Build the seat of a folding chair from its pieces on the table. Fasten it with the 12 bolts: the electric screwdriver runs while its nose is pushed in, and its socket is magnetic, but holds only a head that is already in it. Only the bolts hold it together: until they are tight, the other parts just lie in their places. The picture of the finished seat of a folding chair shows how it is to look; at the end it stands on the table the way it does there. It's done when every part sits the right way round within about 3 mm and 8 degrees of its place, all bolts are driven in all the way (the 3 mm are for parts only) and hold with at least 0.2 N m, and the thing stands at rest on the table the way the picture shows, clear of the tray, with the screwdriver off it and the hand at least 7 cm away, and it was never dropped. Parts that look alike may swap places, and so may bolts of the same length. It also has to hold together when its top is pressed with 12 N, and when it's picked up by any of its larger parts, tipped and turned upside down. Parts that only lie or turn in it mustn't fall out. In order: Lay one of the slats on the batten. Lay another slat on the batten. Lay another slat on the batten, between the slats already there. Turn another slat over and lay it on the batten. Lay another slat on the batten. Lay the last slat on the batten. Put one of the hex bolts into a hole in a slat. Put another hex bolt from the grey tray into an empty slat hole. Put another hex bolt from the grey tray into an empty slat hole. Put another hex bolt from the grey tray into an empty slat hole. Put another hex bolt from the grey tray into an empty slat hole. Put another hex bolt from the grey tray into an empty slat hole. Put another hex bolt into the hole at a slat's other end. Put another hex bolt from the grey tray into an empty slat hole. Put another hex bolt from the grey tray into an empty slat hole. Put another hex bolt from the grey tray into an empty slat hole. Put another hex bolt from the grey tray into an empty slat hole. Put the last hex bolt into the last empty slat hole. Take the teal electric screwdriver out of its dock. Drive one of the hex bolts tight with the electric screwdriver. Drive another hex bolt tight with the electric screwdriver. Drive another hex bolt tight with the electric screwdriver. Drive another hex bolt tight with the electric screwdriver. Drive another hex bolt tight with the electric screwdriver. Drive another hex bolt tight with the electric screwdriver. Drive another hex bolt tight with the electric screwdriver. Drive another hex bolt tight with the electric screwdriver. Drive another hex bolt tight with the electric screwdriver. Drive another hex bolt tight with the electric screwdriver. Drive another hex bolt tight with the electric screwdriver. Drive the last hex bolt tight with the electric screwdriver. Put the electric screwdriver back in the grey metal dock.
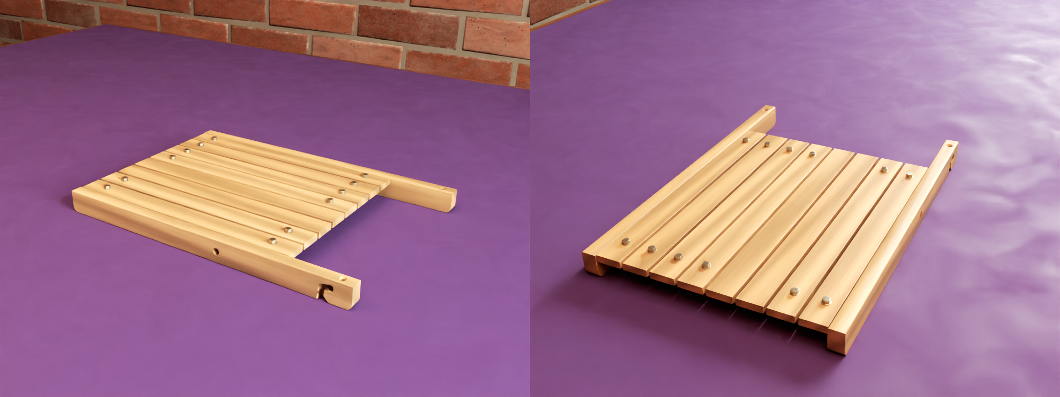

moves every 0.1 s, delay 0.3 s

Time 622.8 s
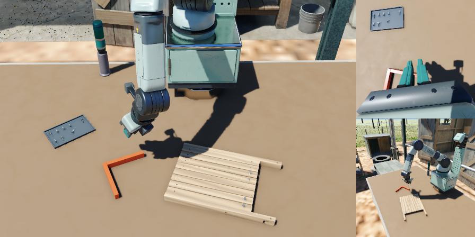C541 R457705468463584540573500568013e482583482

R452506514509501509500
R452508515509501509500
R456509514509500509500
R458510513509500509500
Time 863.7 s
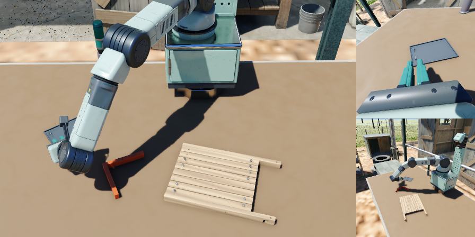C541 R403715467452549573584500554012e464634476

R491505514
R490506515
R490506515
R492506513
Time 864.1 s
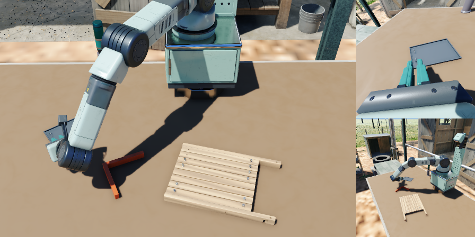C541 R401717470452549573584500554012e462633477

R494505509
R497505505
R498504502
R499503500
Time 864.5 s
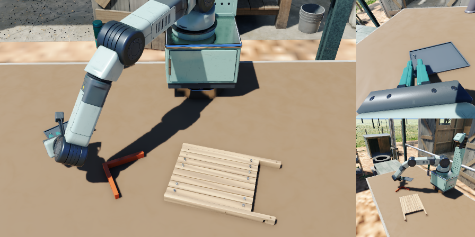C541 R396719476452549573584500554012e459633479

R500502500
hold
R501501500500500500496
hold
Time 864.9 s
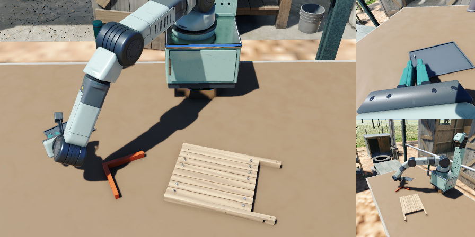C541 R395721478452549573584500554012e459634480

hold
hold
hold
R501500500500496499500
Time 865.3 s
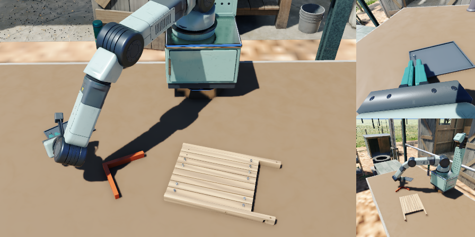C541 R395721477452548573584501554007e459635479

R502500501500490499500e503483498
R502500501500487499500
R502500500500488500500
R501501500500493500500
R500502499
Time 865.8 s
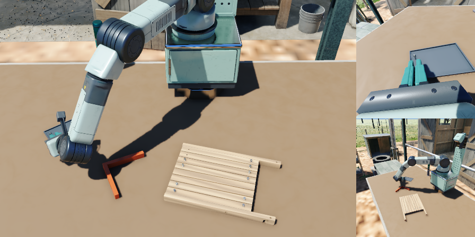C541 R396721478446549568578500562007e460631479

R500502499500499500500
R500502499
R500502500
hold
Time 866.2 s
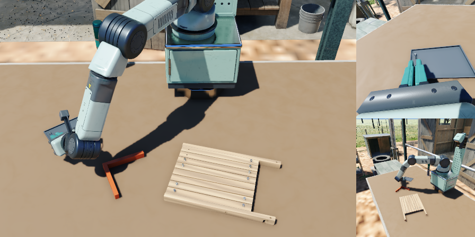C541 R396722478440549563572500569007e462627478

R500502500500500500493
hold
hold
hold
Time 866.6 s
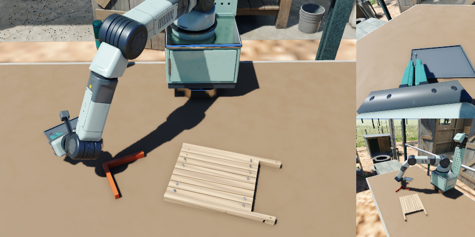C541 R396722477439548563572500569007e462627477

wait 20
R501500500
R501497500
R501492500
R502488499499501499500
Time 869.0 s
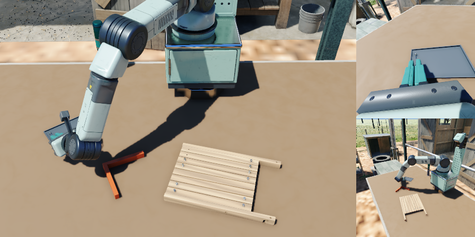C541 R396722477439548563572500569006e462628477

R507484498498502498500
R514481497496502496500
R525480495493503494500
R534479494491504492500
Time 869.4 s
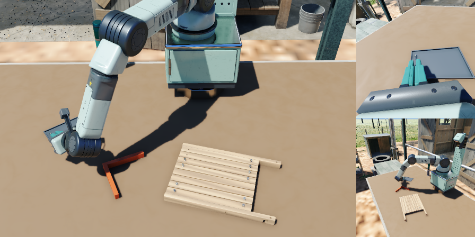C541 R397719477440549563572500569006e462624477

R540480493489505490500
R545481493487506489500
R548486492486506488500e502458517
R549492491486506488500
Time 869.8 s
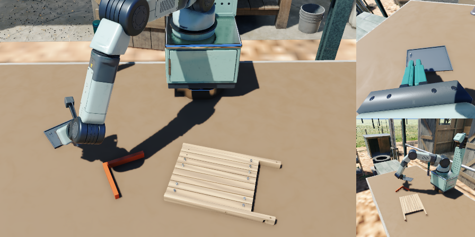C541 R407711475447560560575501566006e464608479

R552495491485506488500
R553498492484506489500
R552500492484506489500
R552502491484506489500
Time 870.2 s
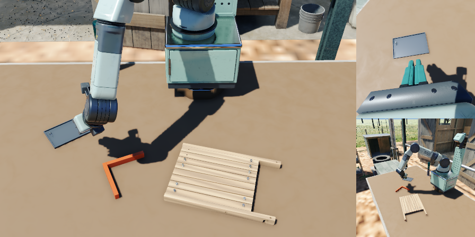C541 R427704472463579549580500560006e466591486

R551502491484506490500e501482513
R550501491484506490500
R549501492484506490500
R549502492484506491500
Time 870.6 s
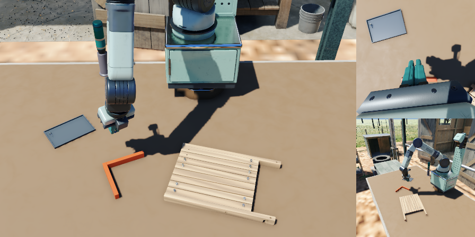C541 R450704468480593531585501553006e469579491

R551503491483506491500
R551504490482506491500
R550506490482506492500
R549508492484505493500
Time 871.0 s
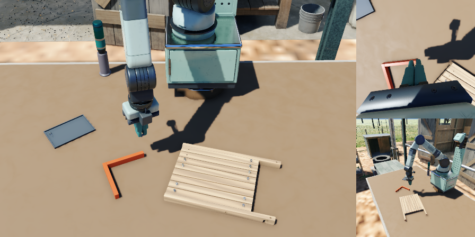C541 R472704465495599509589501545006e472573495

R540508494487504494500
R532508495489504495500
R518507497493502497500
R509506499497501499500
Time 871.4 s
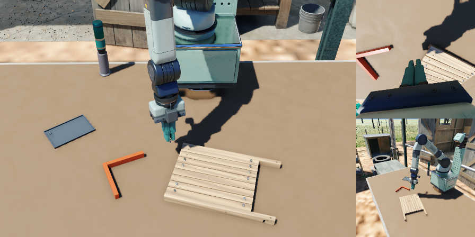C541 R493707461506598484593500537006e489570490

R503503500499500500500
R501501500
hold
hold
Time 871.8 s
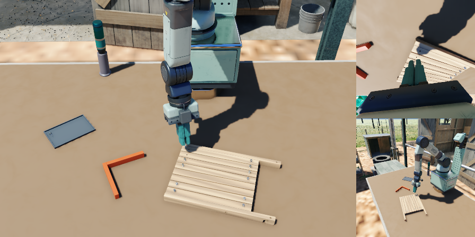C541 R503710460510596473594500534006e500573485

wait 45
R500501500
R500503500
R501507500
R501512500
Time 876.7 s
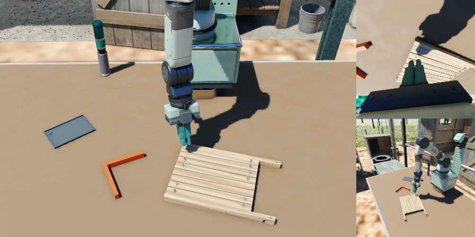C541 R503710460510596472594500534006e501573484

R501515500
R501513500
R501509500
R501505500
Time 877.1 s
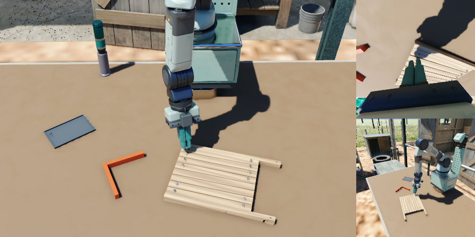C541 R503714460510596472594500534006e502576482

R500503500
R500503500
R501503500
hold
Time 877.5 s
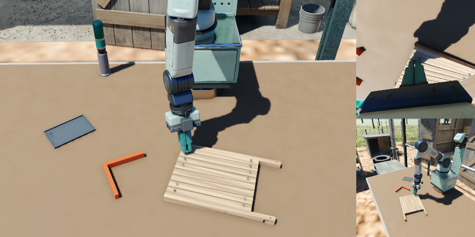C541 R504718460510596472594500534006e503580479

R501501501
hold
R499501501
R499501500
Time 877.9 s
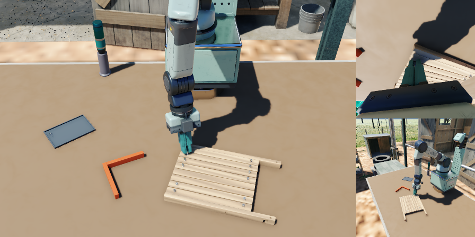C541 R504719460510596472594500534006e503581478

R499500499
R500500499
R501500499
hold
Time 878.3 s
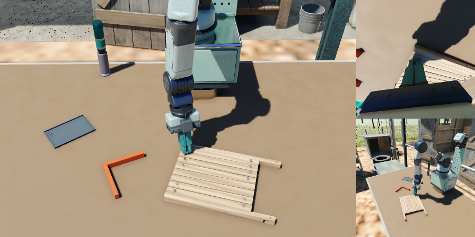C541 R504719460510596472594500534006e503582478

R500501500
hold
hold
hold
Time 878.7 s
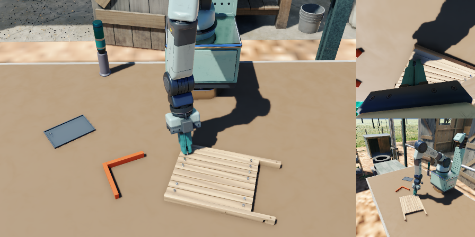C541 R504719460510596472594500534006e503582478

hold
hold
hold
hold
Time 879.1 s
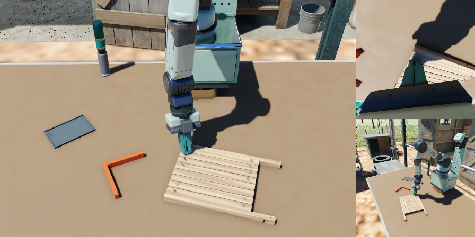C541 R504719460510596472594500534006e503582478

hold
hold
hold
hold
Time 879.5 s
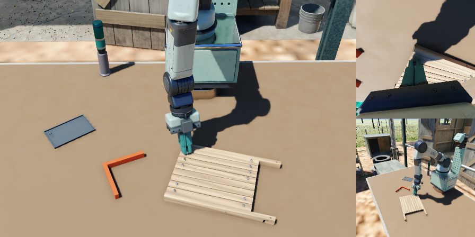C541 R504719460510596472594500534006e503582478

hold
hold
hold
hold
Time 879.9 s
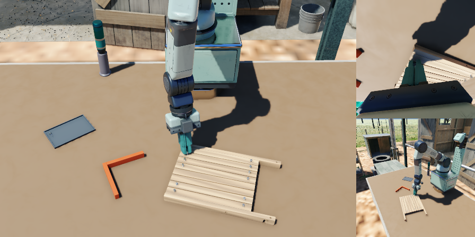C541 R504719460510596472594500534006e503582478

hold
hold
hold
hold
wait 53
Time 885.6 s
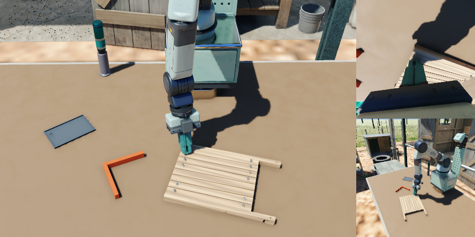C541 R504719460510596472594500534006e503582478

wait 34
R500500500500500500515
R500500500500500500507
hold
hold
hold
R500499500
R500497500
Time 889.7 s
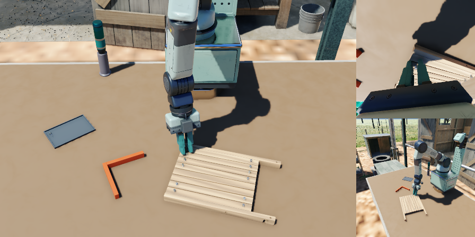C541 R504719460510596472594500534013e503582478

R499493500
R498490501501501500517
R494488503502505500500
R488487504504509501500
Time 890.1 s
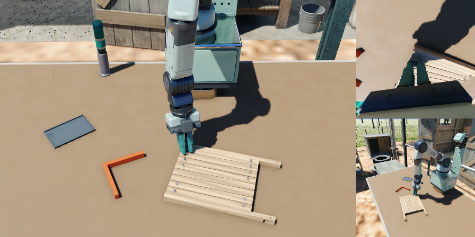C541 R504719460510596472594500534013e503581478

R479487506507515502500
R472489507510520501500
R467490509512524500500
R466490510513525500500
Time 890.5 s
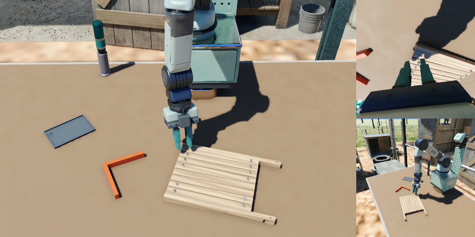C541 R501714461508596475596500527030e501576482

R465492510513525499500
R465494509513526498500
R464496509513526496500
R465496508512526495500
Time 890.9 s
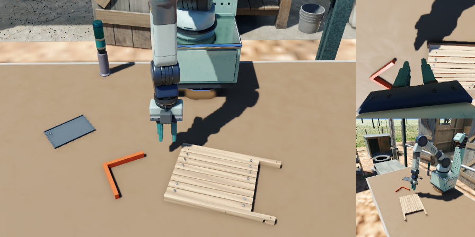C541 R487709465500600490600499493030e489571489

R465497508511525494500
R464498508511525493500
R463500509511526492500
R465500507509525491500
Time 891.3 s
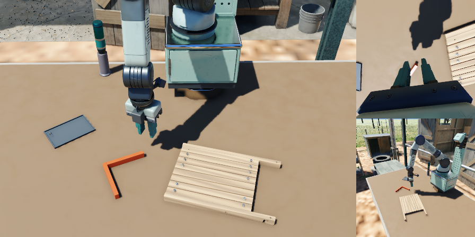C541 R472707468506599508589499455030e473573494

R465500507508525490500
R464500507507526490500
R463500508506526489500
R461499509505526488500
